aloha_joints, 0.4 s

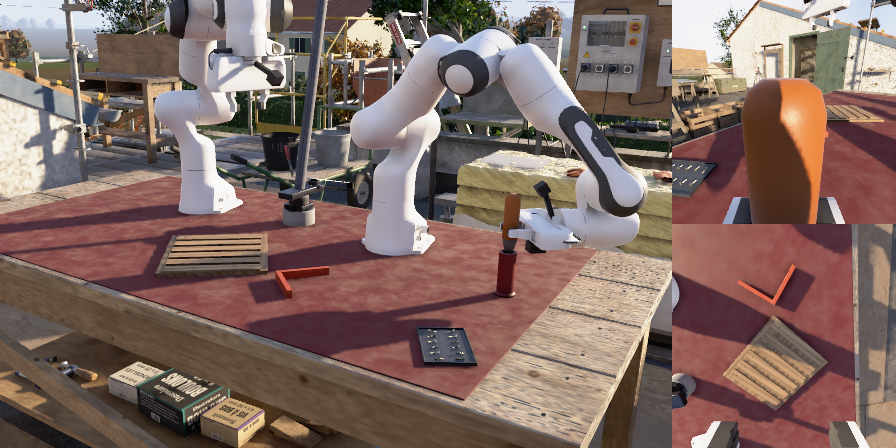R joints 58 21 -4 78 1 81 -26, 448 190 1172, 0 0 -100, 98 -18 0, 60. L joints -62 44 -31 111 52 125 -171, 211 736 914, 62 -78 0, -78 -62 0, 35. Camera 1625 1195 1341, -80 -52 -28, -55 84 1
[-1.074, 0.761, -0.538, 1.930, 0.902, 2.183, -2.991, 0.44, 1.008, 0.374, -0.065, 1.355, 0.020, 1.411, -0.449, 0.75]

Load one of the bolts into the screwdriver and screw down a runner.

[-1.040, 0.638, -0.588, 1.972, 0.889, 2.234, -2.923, 0.00, 1.008, 0.373, -0.065, 1.356, 0.020, 1.411, -0.449, 0.75]
